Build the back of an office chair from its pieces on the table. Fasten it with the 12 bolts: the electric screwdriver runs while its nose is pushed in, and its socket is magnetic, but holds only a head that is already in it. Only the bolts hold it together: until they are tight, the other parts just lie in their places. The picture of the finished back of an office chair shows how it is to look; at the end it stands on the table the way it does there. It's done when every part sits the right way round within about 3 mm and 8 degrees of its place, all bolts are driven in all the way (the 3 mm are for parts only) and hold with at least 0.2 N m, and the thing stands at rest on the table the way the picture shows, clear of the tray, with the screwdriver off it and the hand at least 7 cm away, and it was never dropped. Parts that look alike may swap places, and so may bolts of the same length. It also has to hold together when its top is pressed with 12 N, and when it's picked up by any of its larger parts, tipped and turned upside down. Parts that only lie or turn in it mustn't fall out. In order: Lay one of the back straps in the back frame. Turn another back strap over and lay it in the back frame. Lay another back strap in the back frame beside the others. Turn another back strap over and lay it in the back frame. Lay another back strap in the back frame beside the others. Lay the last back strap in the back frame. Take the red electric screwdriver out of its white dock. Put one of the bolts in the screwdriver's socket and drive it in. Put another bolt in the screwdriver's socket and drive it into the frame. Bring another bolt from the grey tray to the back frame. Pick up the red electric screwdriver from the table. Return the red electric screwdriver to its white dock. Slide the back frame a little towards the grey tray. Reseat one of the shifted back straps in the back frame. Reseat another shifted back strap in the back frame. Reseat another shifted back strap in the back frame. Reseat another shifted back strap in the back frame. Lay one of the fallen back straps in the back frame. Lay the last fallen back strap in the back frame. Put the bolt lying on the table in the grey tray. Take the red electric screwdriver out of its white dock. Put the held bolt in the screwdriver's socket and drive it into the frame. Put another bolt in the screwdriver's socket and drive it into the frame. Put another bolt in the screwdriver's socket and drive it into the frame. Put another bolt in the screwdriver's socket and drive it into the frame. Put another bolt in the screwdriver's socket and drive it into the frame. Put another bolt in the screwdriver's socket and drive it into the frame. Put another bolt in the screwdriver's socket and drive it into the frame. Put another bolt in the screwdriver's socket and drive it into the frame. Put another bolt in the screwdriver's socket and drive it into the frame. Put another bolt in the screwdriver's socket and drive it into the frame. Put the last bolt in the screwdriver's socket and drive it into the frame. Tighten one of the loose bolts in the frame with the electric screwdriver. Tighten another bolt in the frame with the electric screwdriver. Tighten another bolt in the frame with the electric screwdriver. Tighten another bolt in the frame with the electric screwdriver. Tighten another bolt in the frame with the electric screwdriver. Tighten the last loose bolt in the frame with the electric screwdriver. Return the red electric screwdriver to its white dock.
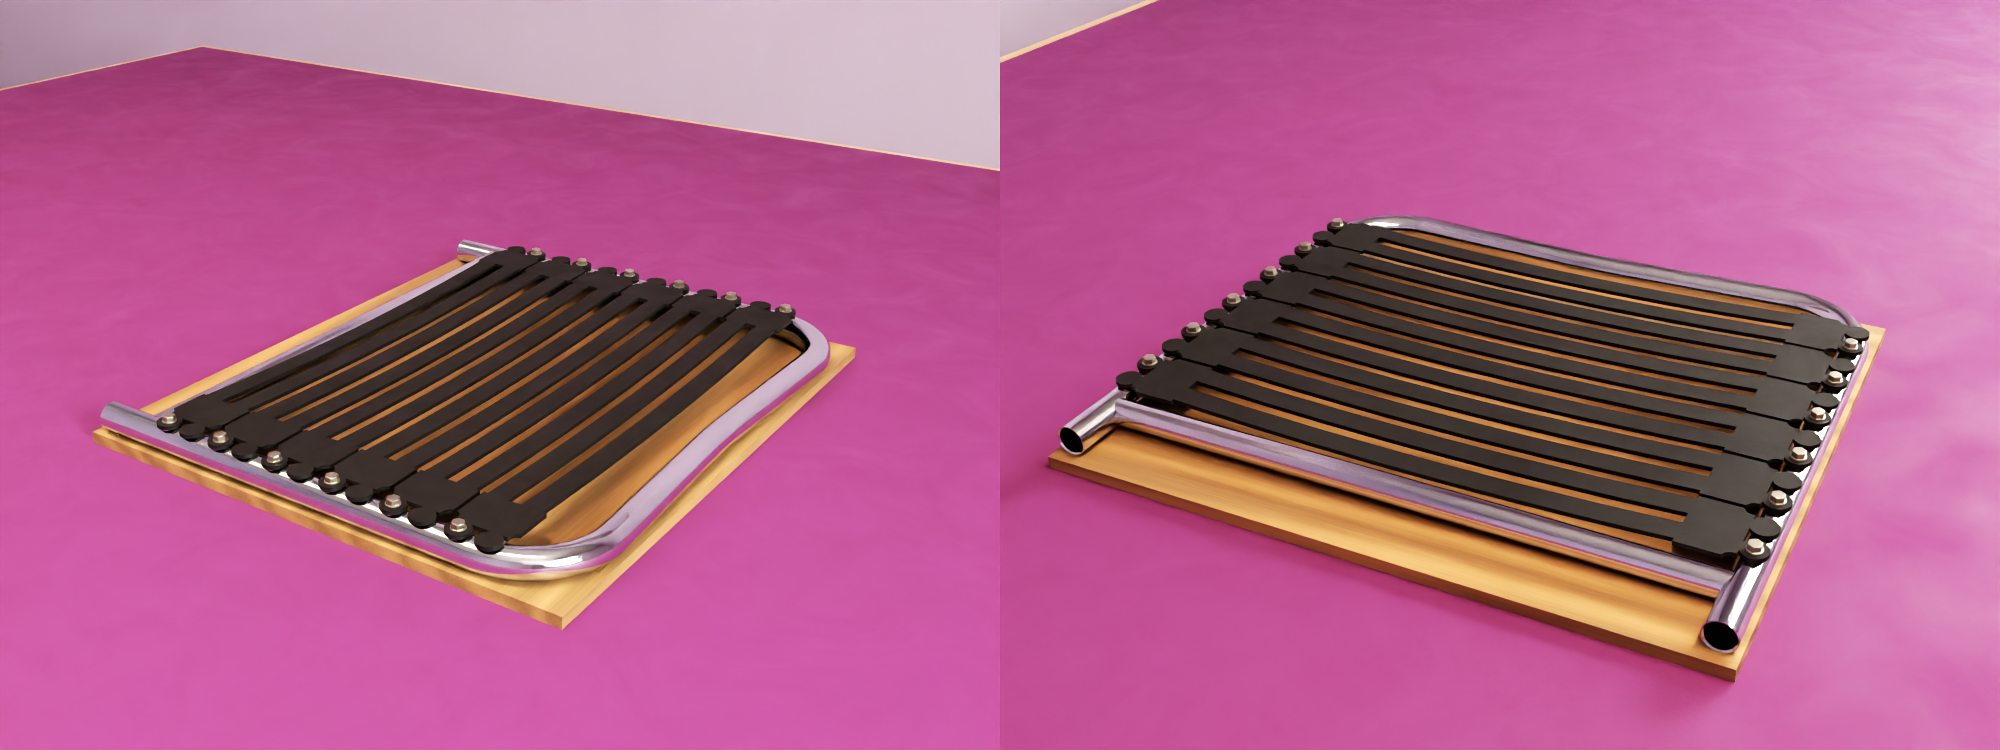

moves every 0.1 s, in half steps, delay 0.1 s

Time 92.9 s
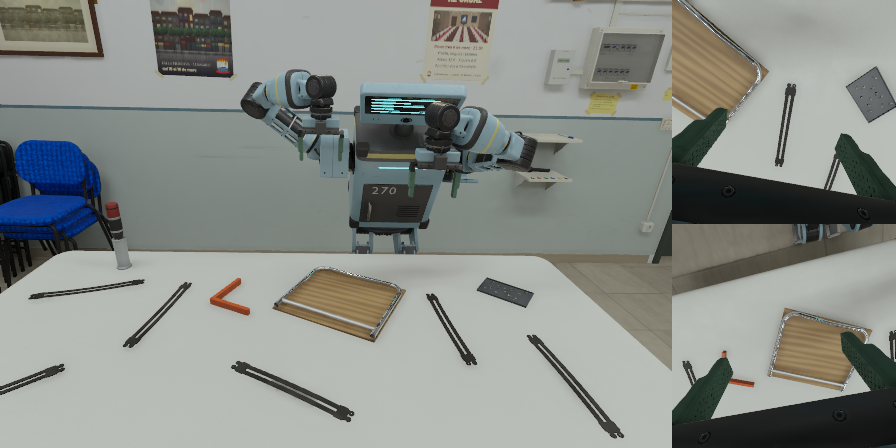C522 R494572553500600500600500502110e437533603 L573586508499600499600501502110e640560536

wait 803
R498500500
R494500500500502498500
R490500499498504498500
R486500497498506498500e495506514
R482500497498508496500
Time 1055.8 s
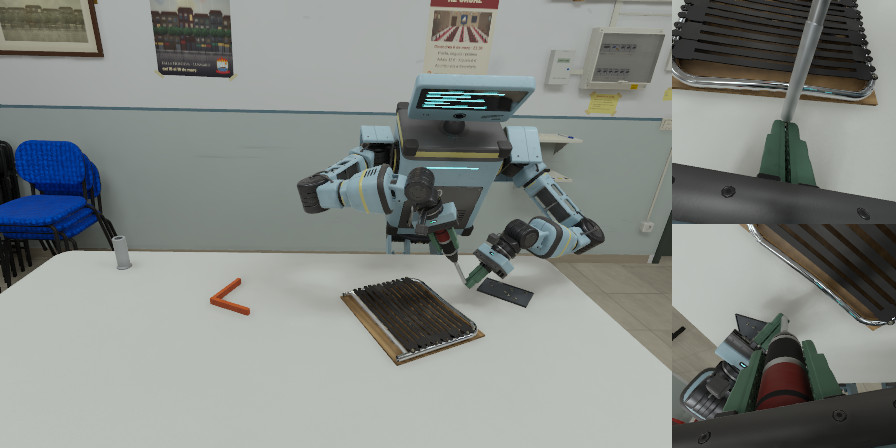C522 R584618491549586514417540540037e492589518 L605652498432570481473499596002e711629541

hold
R502500500498496498500
hold
hold
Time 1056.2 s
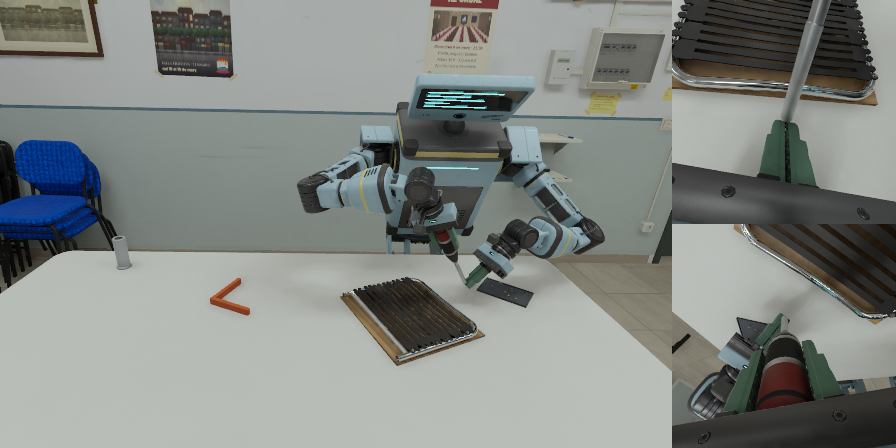C522 R584618491548586514417540540037e492589518 L605652498432570481473499596002e711629541

R502500502
hold
hold
hold
R498494500
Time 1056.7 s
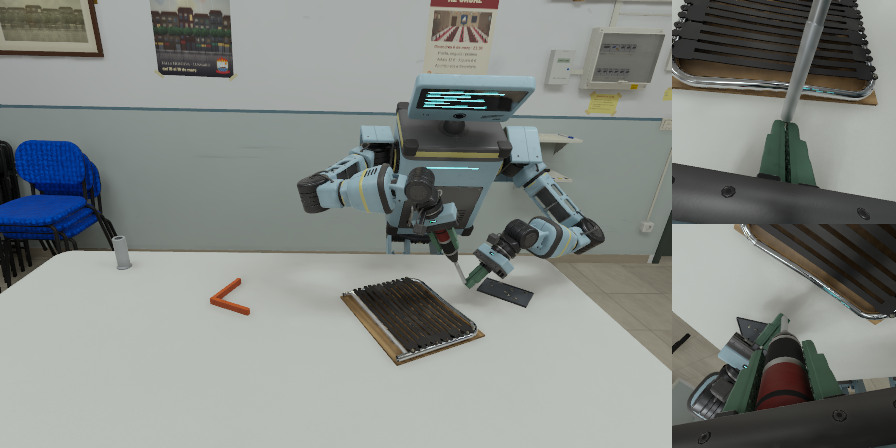C522 R584618491548586514417540539037e492589518 L605652498432571481473499596002e711629541

R496488500
R494486498
R492486497
hold
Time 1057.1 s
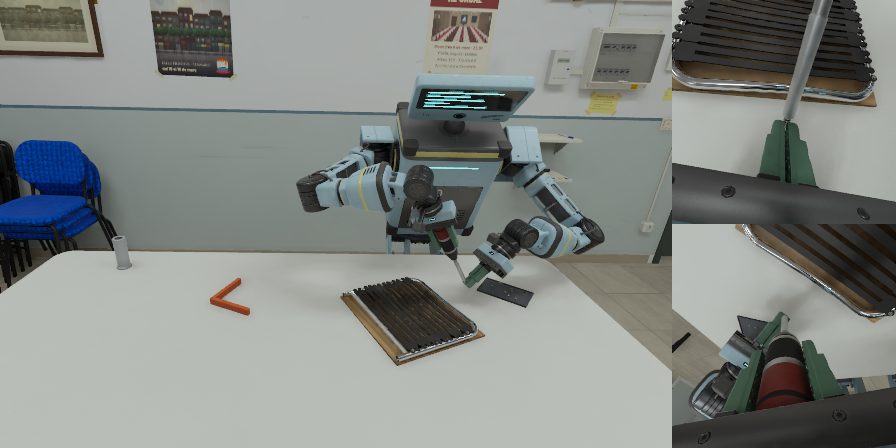C522 R583616491549586514417540539037e491588518 L604652498431570481473499596002e710629541

hold
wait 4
R500496500
hold
L500502500
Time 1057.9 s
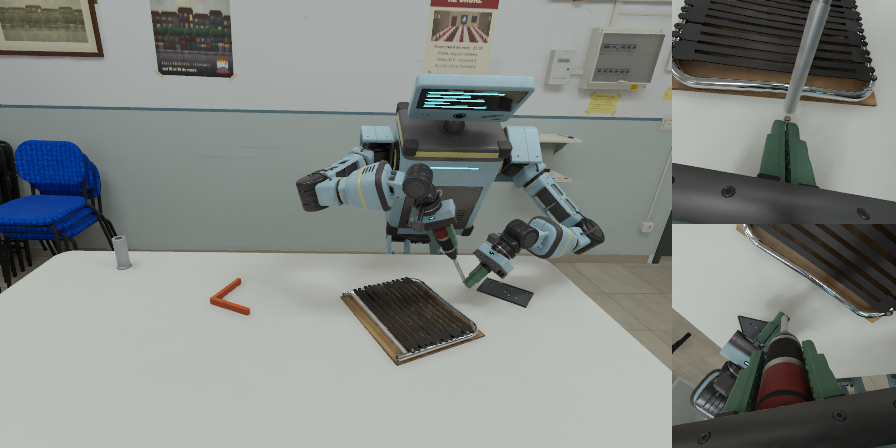C522 R583616491549586514417540539037e491588518 L604652498431570481473499596002e711629541

hold
hold
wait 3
R500506500502498498500
R500512500
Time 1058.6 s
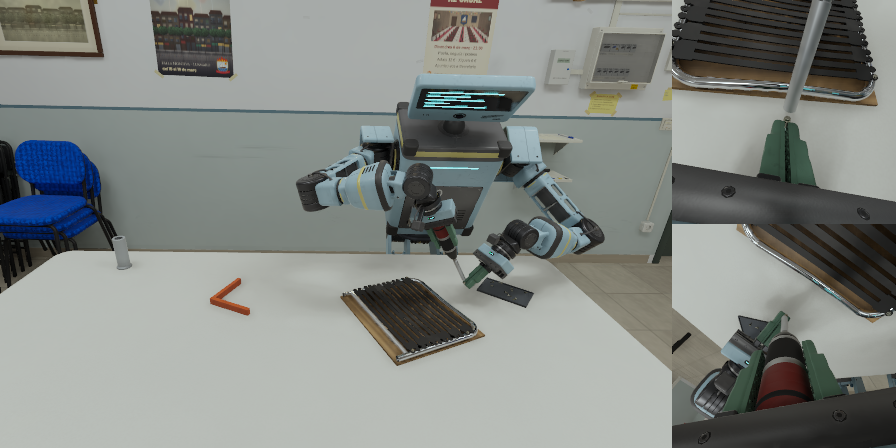C522 R583616491549586514417540539037e491588518 L604652498431570481473499596002e710629541

R500514502502500498500 L500498500
R502510502
R502506500
R504502500498496500500
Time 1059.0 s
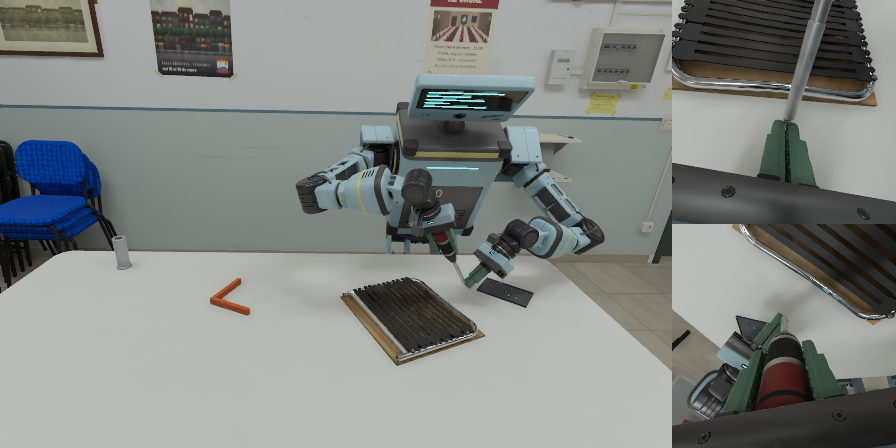C522 R583619491550585515418541539037e491590519 L605652498431570481473499596002e711629541

R504500502484470495500
R506500502465440489500
R506500504457426487500e506504498
R508498503455422488500
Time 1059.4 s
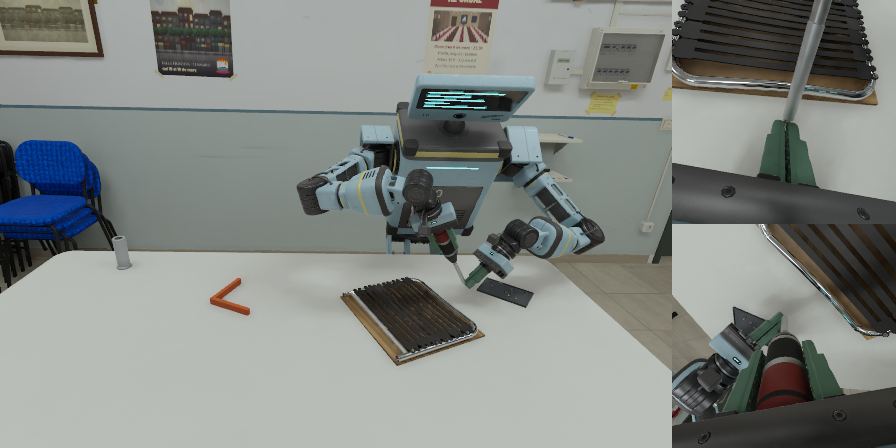C522 R584619490550586515413548514037e492591519 L605652498432571481473499596002e710629541

R508496501455420488500
R506496502457422487500
R504496502457422485500
R504498502455422486500
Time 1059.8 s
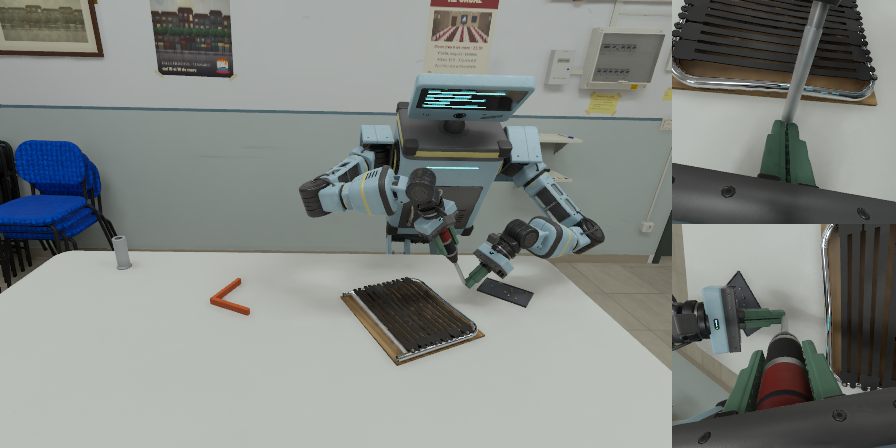C522 R586618490548586515430548447037e494592518 L605652498431570481473499596001e711629541

R504498500455422486500
R502498498459430487500
R500500496490482495500
R500500496525544506500
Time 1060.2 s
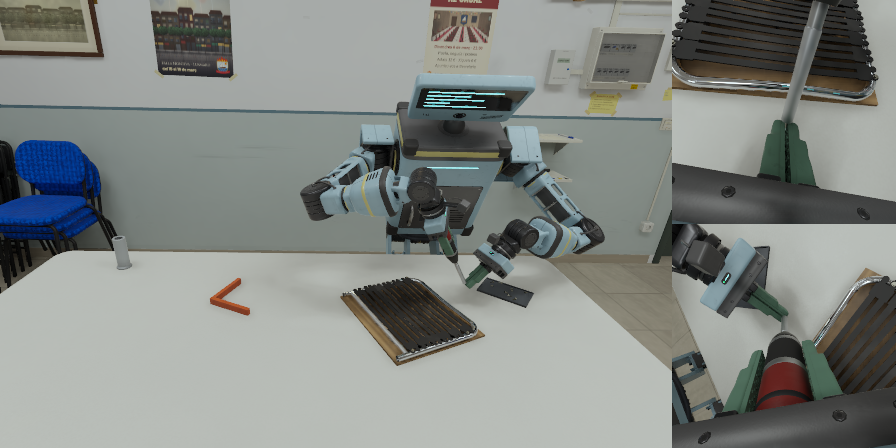C522 R586618491549586515479529407037e495594517 L605652497432570481473499596001e711629541

R500500496539574511500e494486500
R498500496543580513500
R496502496543580513500
R496502496543580513500
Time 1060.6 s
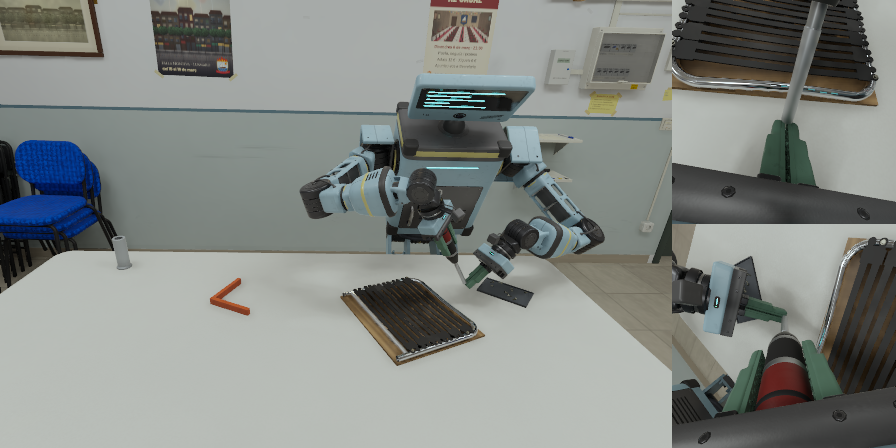C522 R586618490549586516440547435037e494592517 L605652497431570481473499596001e710629541

R494502498543578513500
R494500502543578513500
R494500504543578515500
R496498504541572513500
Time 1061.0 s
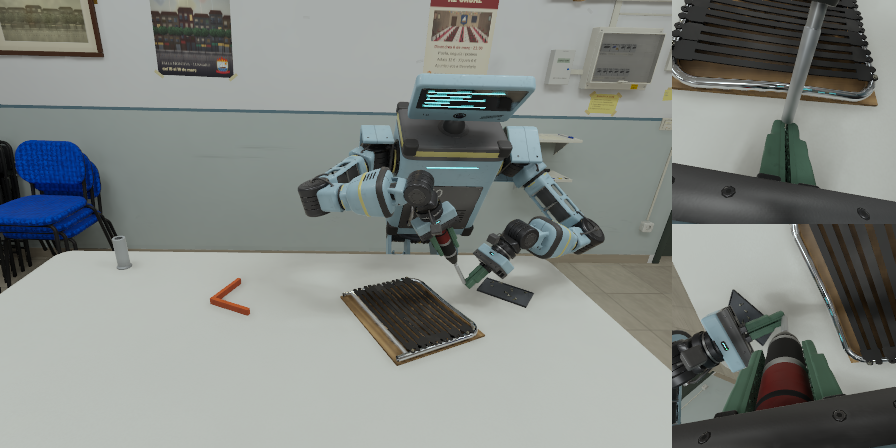C522 R584619490550585516414551498037e492591518 L604652498431570481473499596001e710629541

R498498502510518503500
R502496500475456494500
R504494500459428489500e508500495
R506494500455422488500
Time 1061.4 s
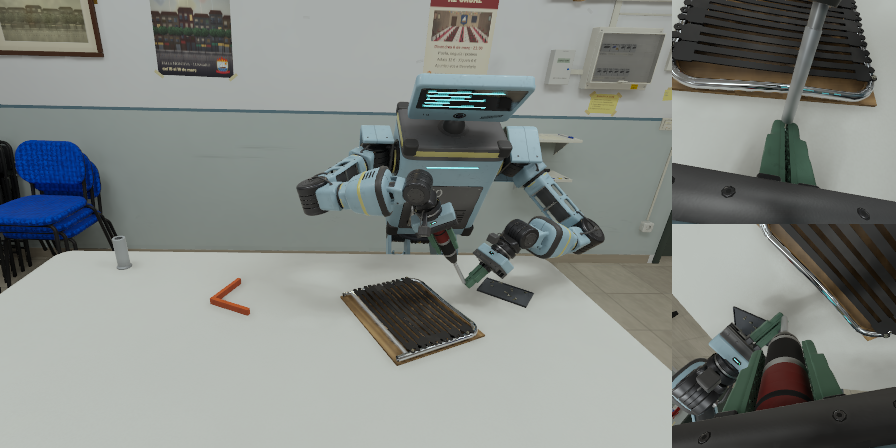C522 R584619491550585515413548513037e492591519 L604652498431570481473499596002e710629541

R504494500455422488500
R504496500457422487500
R502496500455422486500
R500498502455422486500
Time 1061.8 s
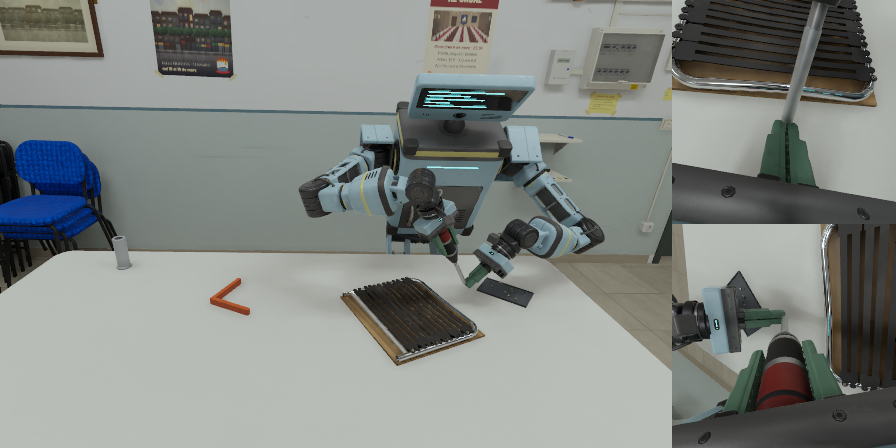C522 R585618490549586516430549447037e494592518 L604652498431570481473499596001e710629541

R498498504455424486500
R500496504457428487500
R500496502475460494500
R500498500498496500500
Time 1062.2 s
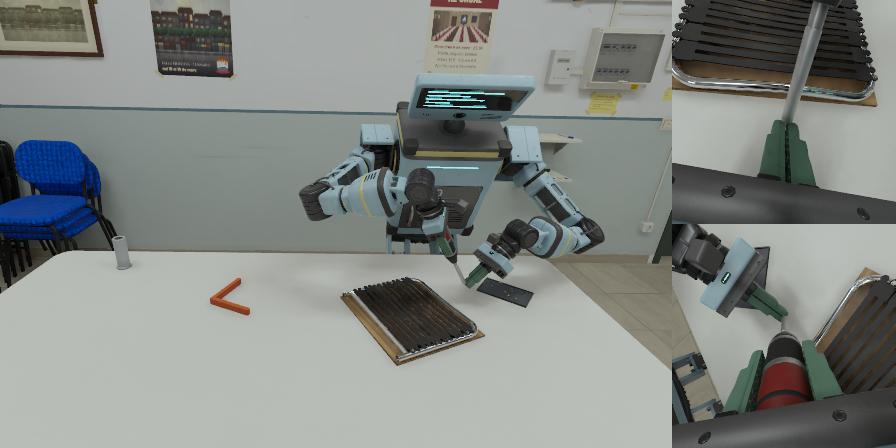C522 R586618491549586515479529407037e494595518 L604652498431570481473499596001e710629541

R500498500504508502500
hold
hold
hold
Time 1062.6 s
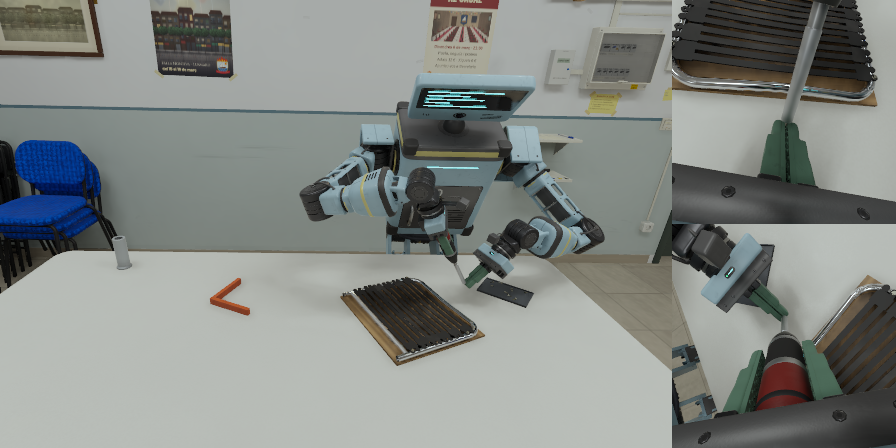C522 R586618491549586515480528406037e494595518 L604652498431570481473499596001e710629541

hold
hold
hold
hold
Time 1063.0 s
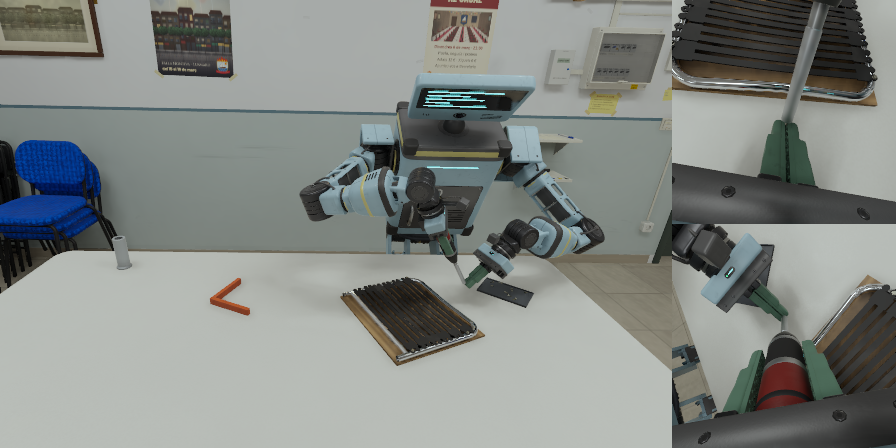C522 R586618491549586515480528406037e494595518 L604652498431570481473499596001e710629541

hold
hold
hold
hold
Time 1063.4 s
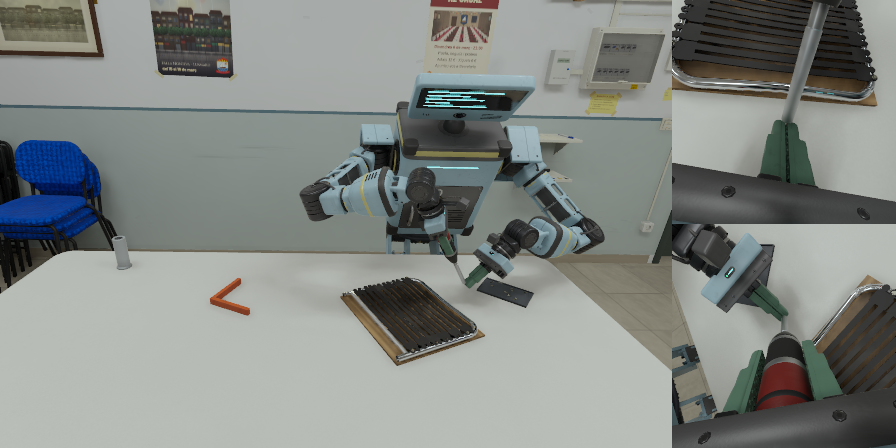C522 R586618491549586515480528406037e494595518 L604652498431570481473499596001e710629541

hold
hold
hold
hold
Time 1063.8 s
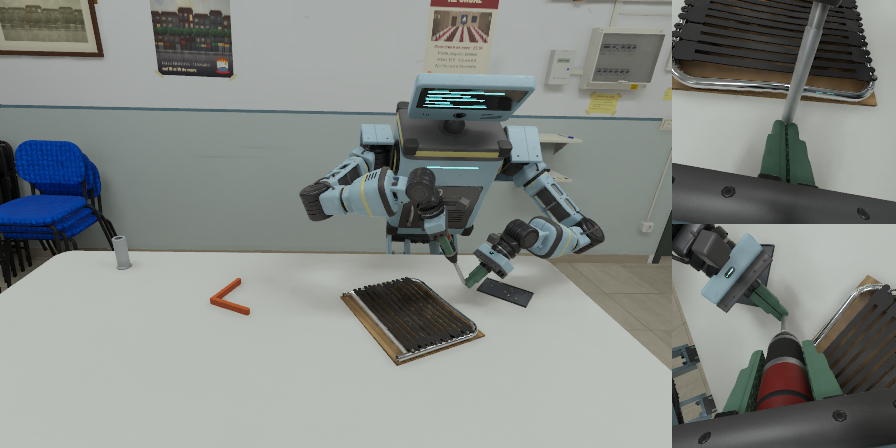C522 R586618491549586515480528406037e494595518 L605652498431570481473499596001e710629541

hold
hold
hold
hold
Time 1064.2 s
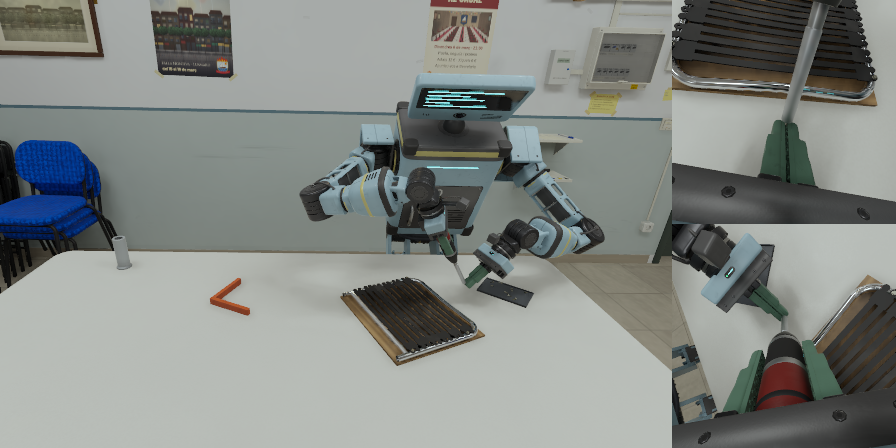C522 R586618491549586515480528406037e494595518 L604652498431570481473499596001e710629541

hold
hold
hold
hold
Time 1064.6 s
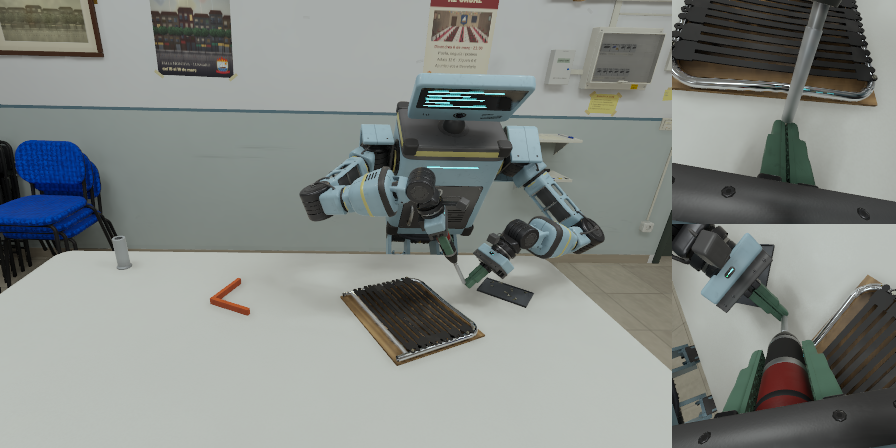C522 R586618491549586515480528406037e494595518 L604652498431570481473499596001e710629541

hold
hold
hold
hold
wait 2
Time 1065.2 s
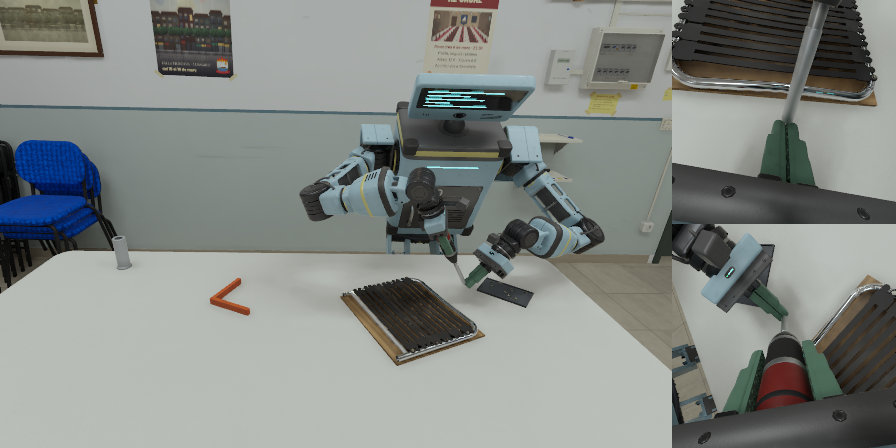C522 R586618491549586515480528406037e494595518 L604652498431570481473499596001e710629541

hold
hold
hold
hold
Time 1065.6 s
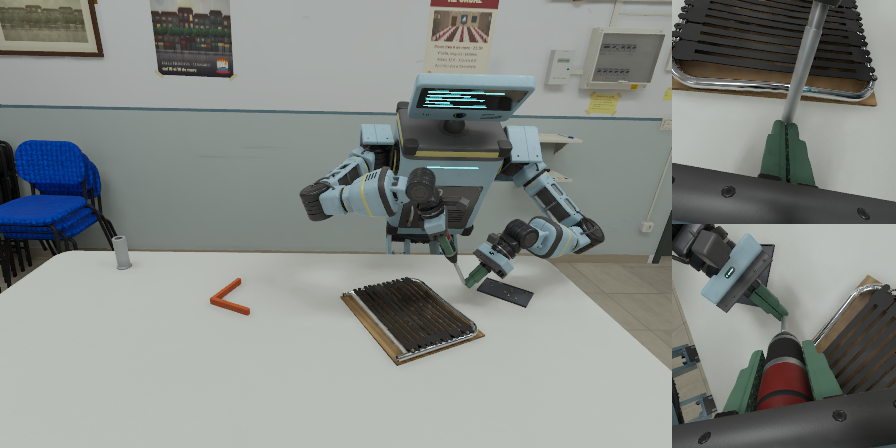C522 R586618491549586515480528406037e494595518 L604652498431570481473499596001e710629541

hold
hold
hold
hold
hold
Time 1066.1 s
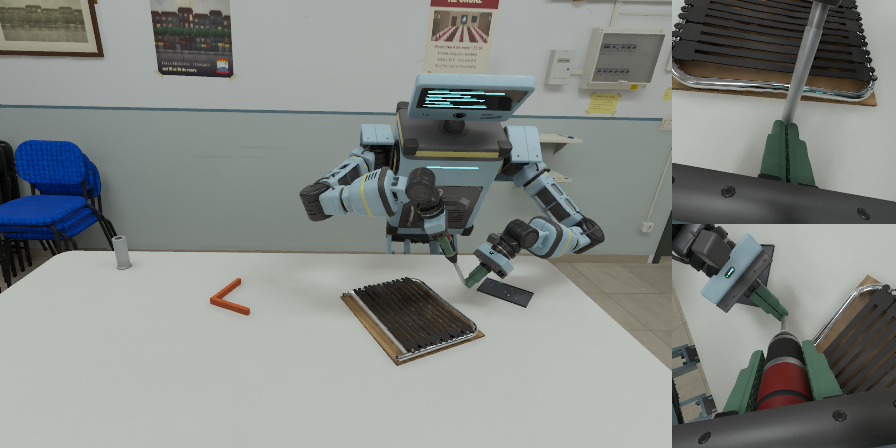C522 R586618491549586515480528406037e494595518 L604652498431570481473499596001e710629541

hold
L500502500500500500514
L500502500500500500509
hold
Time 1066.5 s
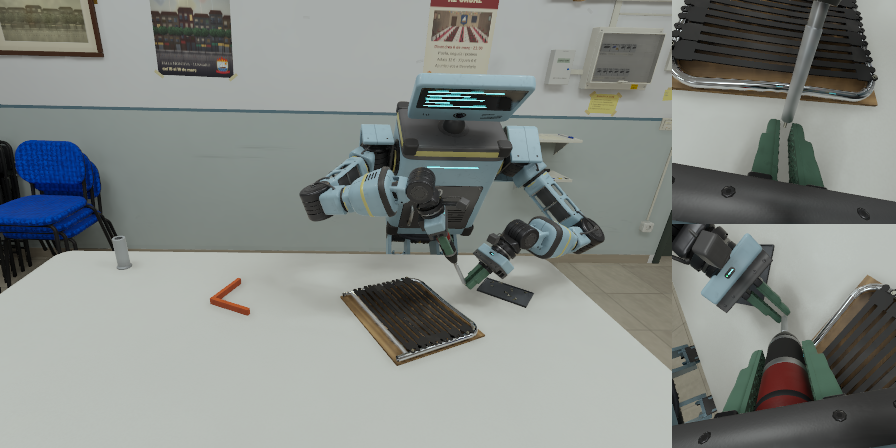C522 R586618491549586515480528406037e494595518 L604652498431570481473499596014e710629541

hold
R498496500
R496494498 L500502500
R493490491502504502500 L504506502496502498500
R492486479503510508500 L512510503491508493500
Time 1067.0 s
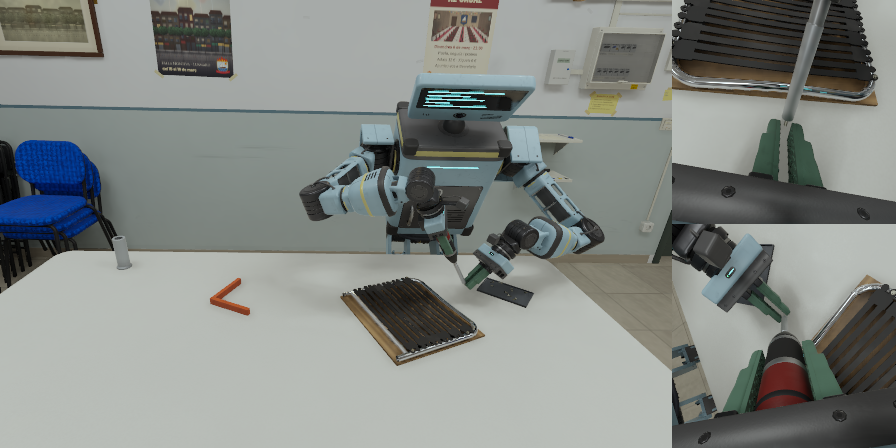C522 R586617491549586515480528406037e494594518 L604652498431570481473499596010e710629541

R493486462505518516500e519470480 L520508504485518487500
R496488444508528523500 L529506508478530480500
R498492424510538529500 L539506509470544470500e520456478
R499496408509548533500 L547502508463556463500
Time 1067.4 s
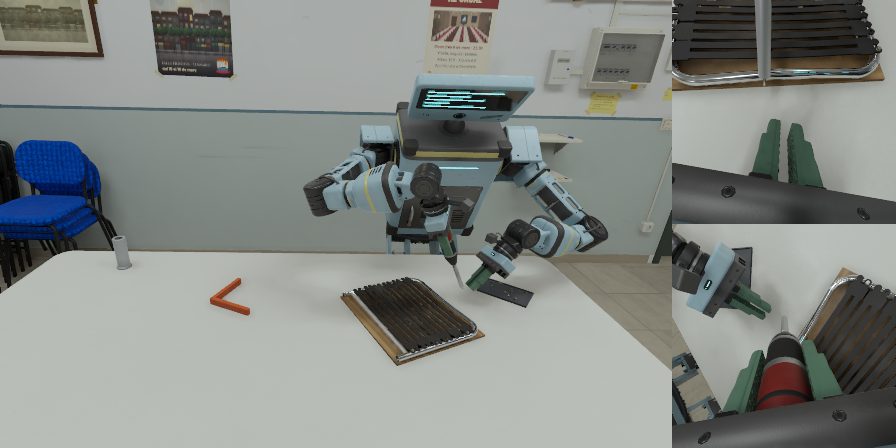C522 R584615483540591512464528411037e499589514 L609654499436575482487512598010e713626540

R498502402505554538500 L553504510463566459500
R500504402503556538500 L553504512465572459500
R501506412499552534500 L555504510469574460500
R500506422496546528500 L557504511473578460500
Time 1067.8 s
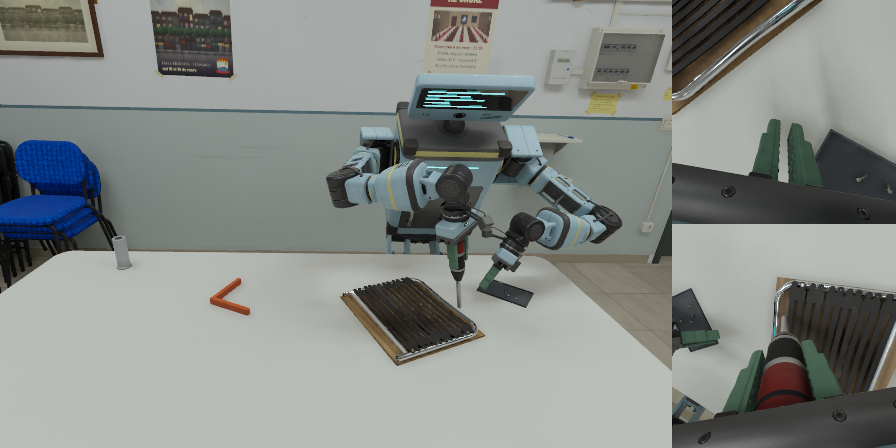C522 R584616462518598506427518434037e516579506 L619655501453587486540535585010e718615535

R499508438496536522500 L557504513477580462500
R501508460497524516500 L555504514481582463500
R500504478497514508500 L555504514485584465500
R499500492 L555506514491584467500
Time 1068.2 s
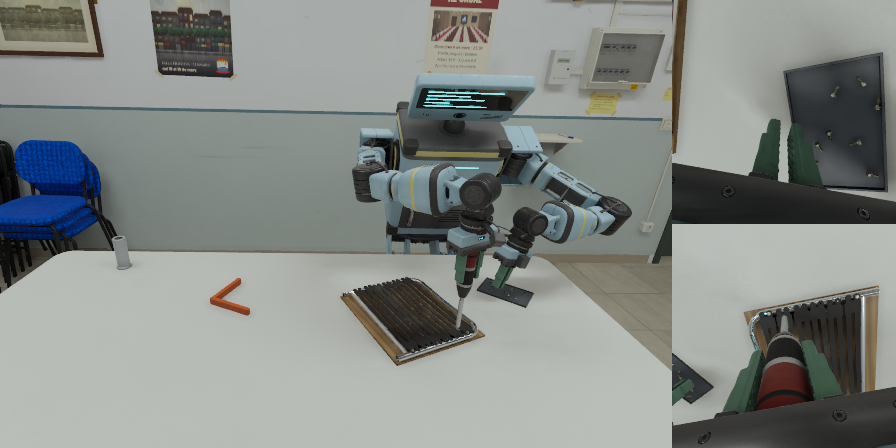C522 R584618448501600502410502457037e531575503 L631656503473596492588528538010e720606532

L549510514496576470500
L541510511498566474500
L531508508500552480500
L522506504503534486500e497486490
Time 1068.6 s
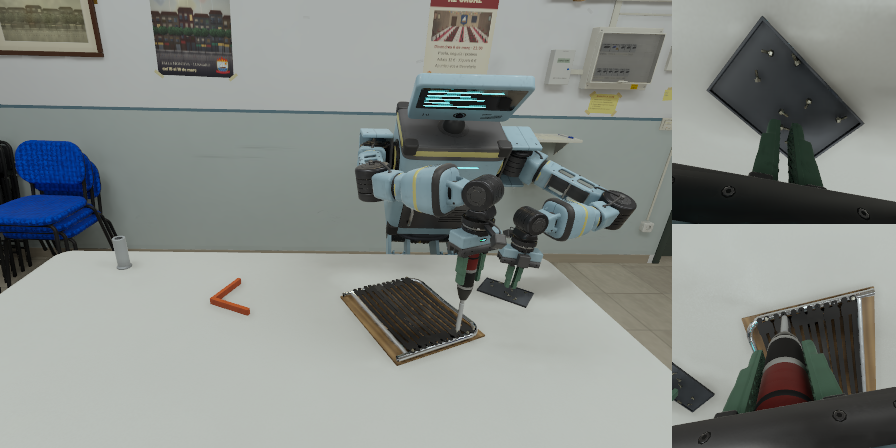C522 R584618447500600501409501459037e532575503 L642658507492600497598507481010e720601530

L514504501501520492500
hold
hold
hold
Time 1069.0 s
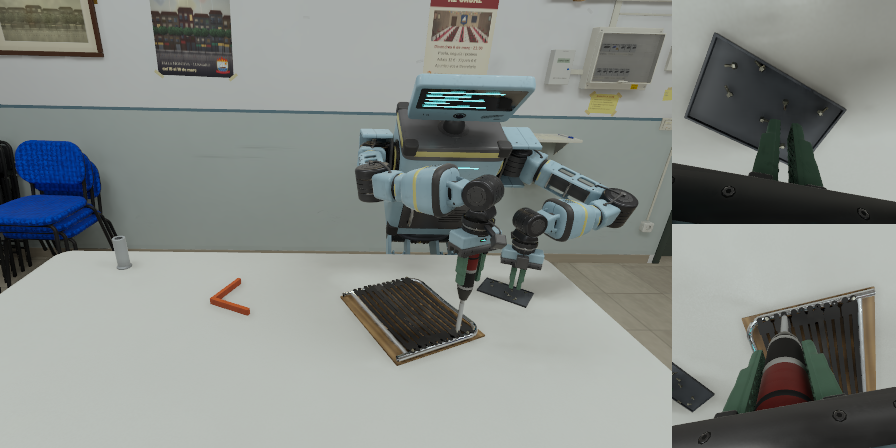C522 R584618447500600501409501459037e532575503 L645659507499600499593501463010e720599529

hold
hold
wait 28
L500502502500502500500
L498506504500504500500
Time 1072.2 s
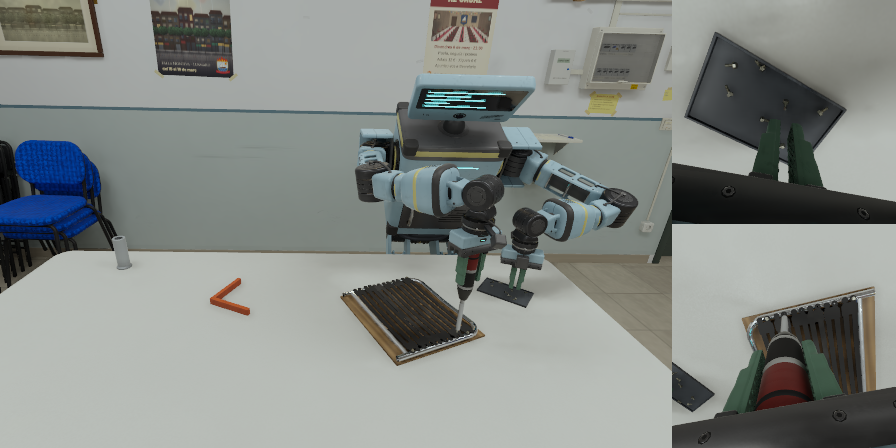C522 R584618447500600501409501459037e532575503 L645659507499600499593501464010e720599529

L499510508502508500500
L501514510502510500500
L501516510500510500500
L501516508500508500500
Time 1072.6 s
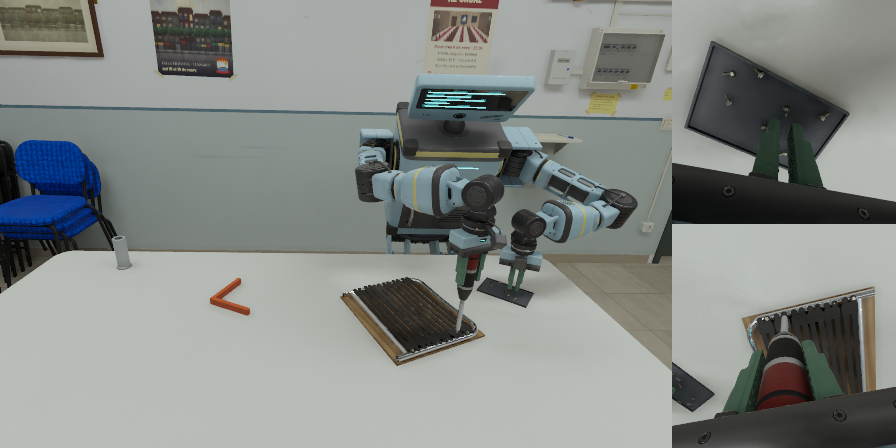C522 R584618447500600501409501459037e532575503 L645661509499600500591501459010e720600529

L500514504
L500508500500502500500
L498504500
hold
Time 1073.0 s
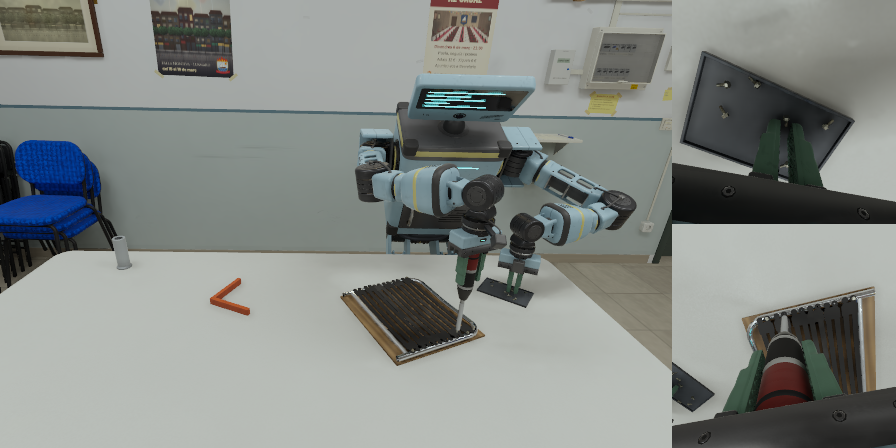C522 R584618447500600501409501459037e532575503 L645664509499600500589501455010e720601530

hold
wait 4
L502502500500500500497
hold
L500500500500500500497
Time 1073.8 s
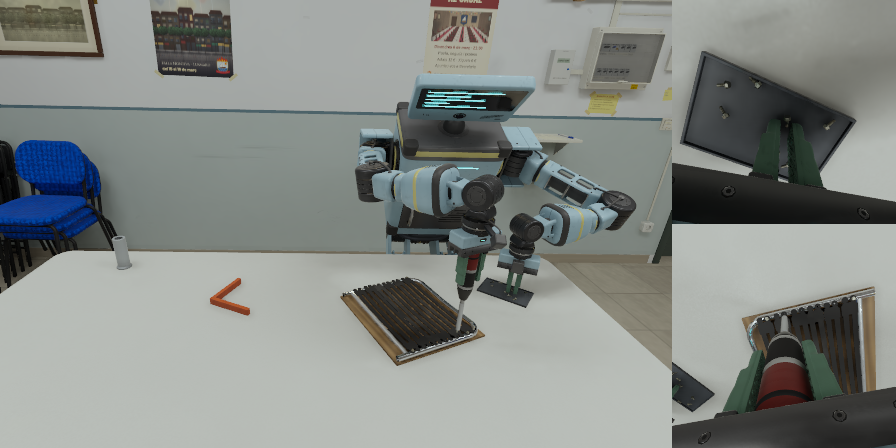C522 R584618447500600501409501459037e532575503 L645664509499600500589501455004e720602530

hold
L500500500
L500502500
hold
L500502502500500500505
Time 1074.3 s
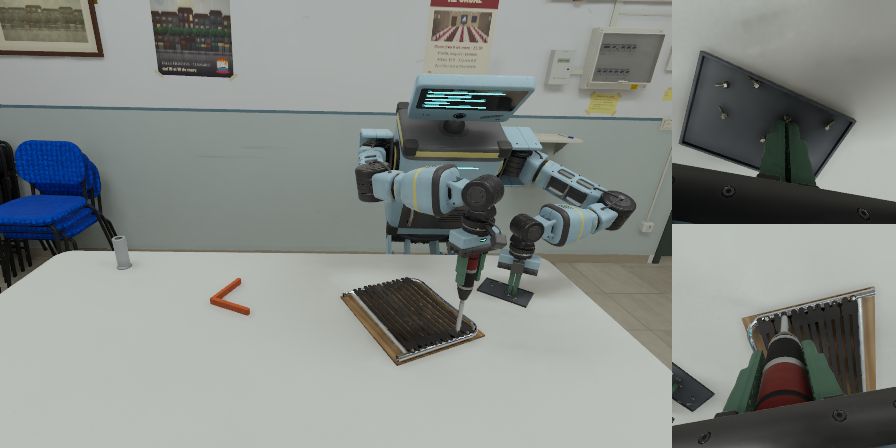C522 R584618447500600501409501459037e532575503 L645664509499600500589501455002e720602530

hold
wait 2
L500502500
hold
hold
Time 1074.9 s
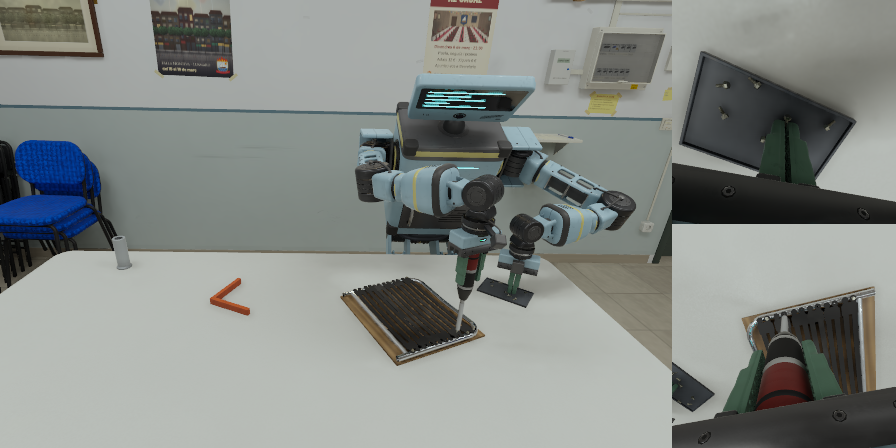C522 R584618447500600501409501459037e532575503 L645664510499600500589501455002e720602530

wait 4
Le499520510
hold
R500498500500500502500
hold
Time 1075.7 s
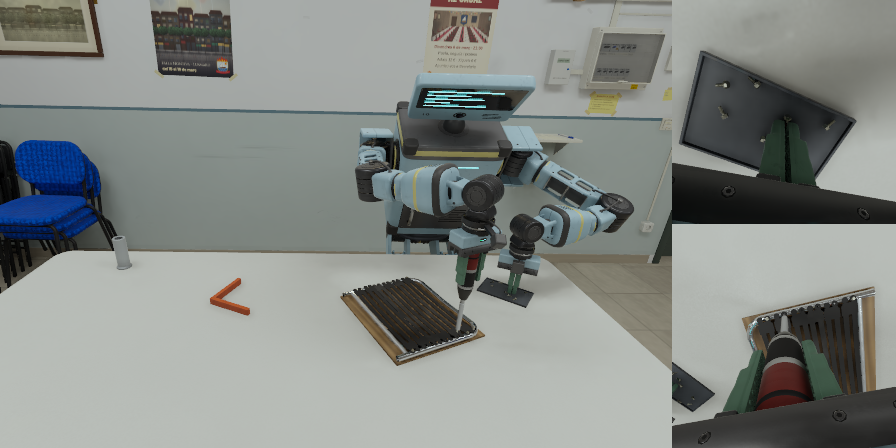C522 R584618447500600501409500459037e532575503 L645664509499600500589501455002e720604531

hold
hold
hold
hold
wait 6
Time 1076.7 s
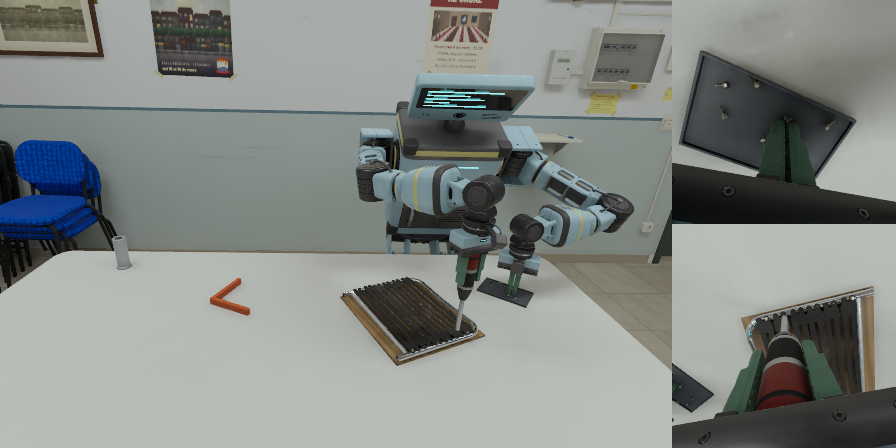C522 R584618447499600501409500459037e532574503 L645664509499600500589501455002e720604531

hold
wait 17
R502500500
R502506500
R500512500
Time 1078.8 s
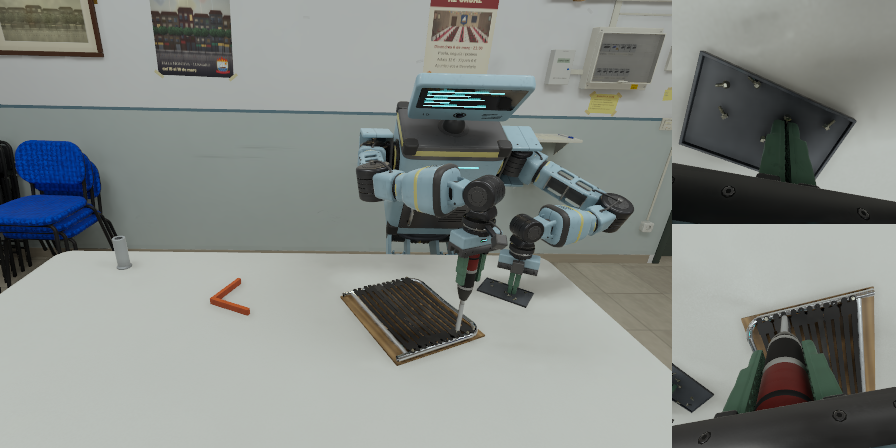C522 R584619447499600501409500459037e532575503 L645664509499600500589501455002e720604531

R500512500
R500510500
R500508500
R500504500
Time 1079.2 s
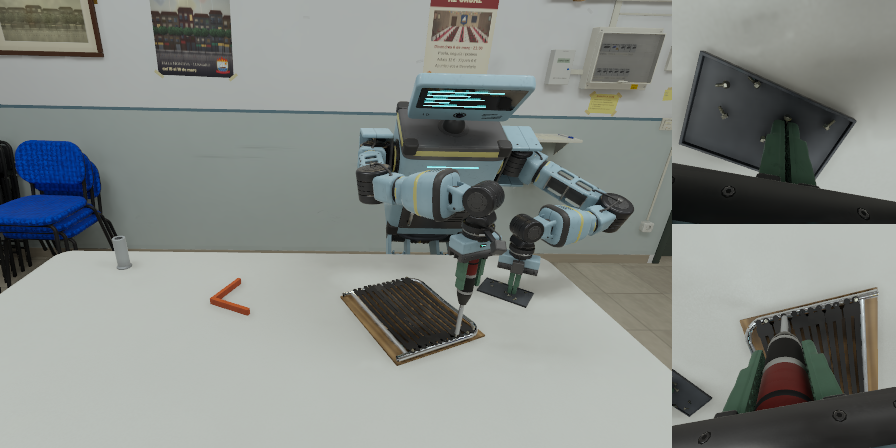C522 R584621447499600501409500459037e532576503 L645664509499600500589501455002e720604531

R500504500
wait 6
R502502498
hold
R504502498
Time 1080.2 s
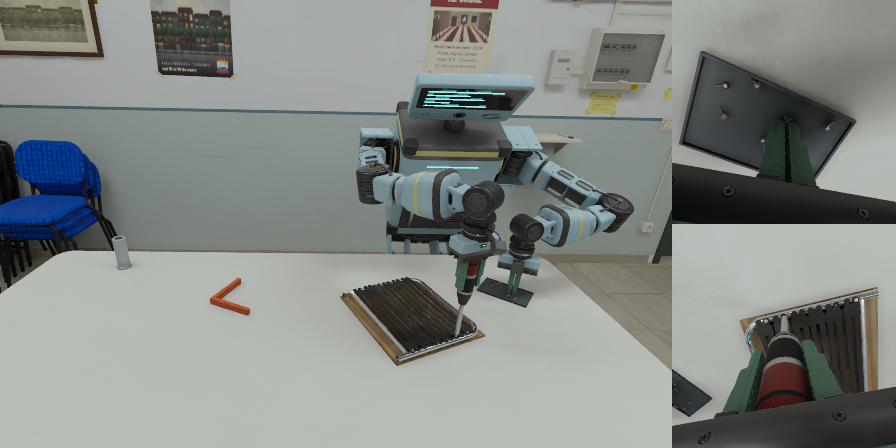C522 R584622447499600501409500459037e533576503 L645664510499600500589501455002e720604531

R504502498
R506502500
R504502500
R502500500
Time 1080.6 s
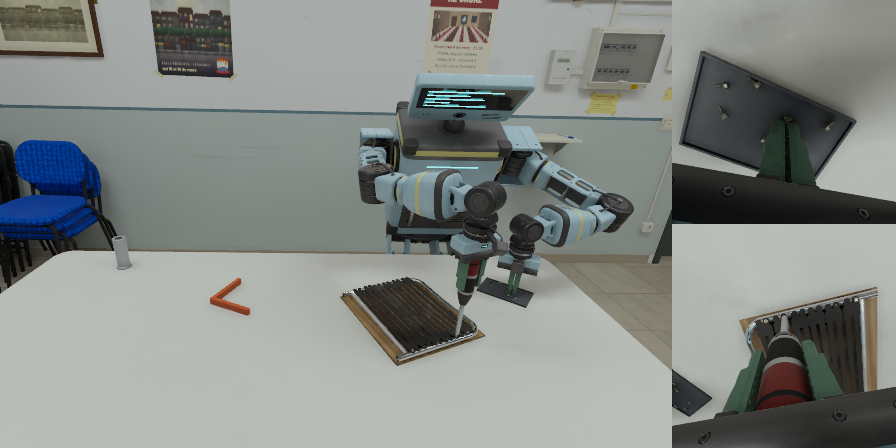C522 R584622447498600501409499459037e534576503 L645664510499600500589501455002e720604531

R500502500
hold
R500502500
hold
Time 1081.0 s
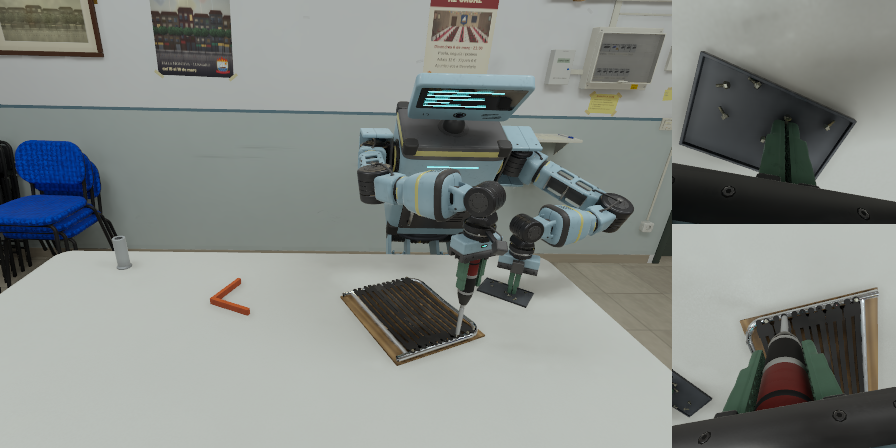C522 R584622447499600501409499459037e533576503 L645664510499600500589501455002e720604531

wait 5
R500498498
R500496498
hold
R500498500
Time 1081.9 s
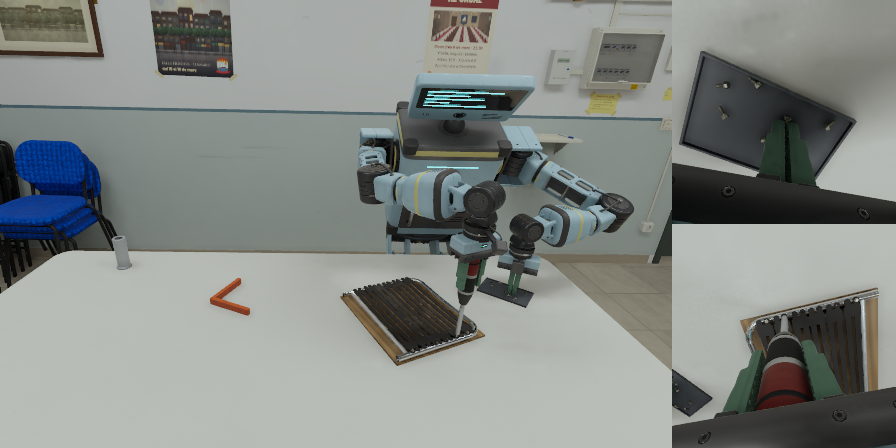C522 R584622447499600501409500459037e533576503 L645664510499600500589501455002e720604531

hold
R500500500
hold
hold
hold
